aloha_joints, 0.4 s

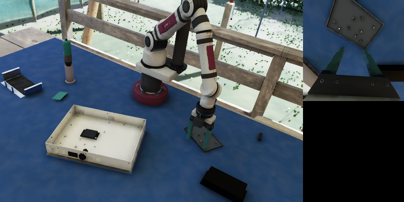R joints -62 39 111 -10 35 58, 184 335 35, 1 0 -100, 8 100 0, 60. Camera 969 546 768, -71 -39 -58, -54 84 9
[-1.074, 0.682, 1.929, -0.167, 0.609, 1.014, 0.75]

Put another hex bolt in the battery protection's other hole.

[-1.023, 0.765, 1.743, -0.122, 0.961, 0.761, 0.75]
